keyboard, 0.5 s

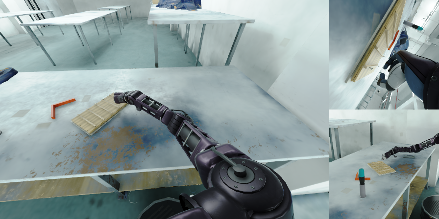R -275 450 567, -24 41 88, -95 10 -31, 6, tips 14 26 90, 15 53 92, 6 36 62, -8 34 55, -18 33 50. Base. Head -34 44. Camera 515, 0 70 71, 100 0 0

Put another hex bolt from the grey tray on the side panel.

> d44 s17 k9 e3 j1 x1
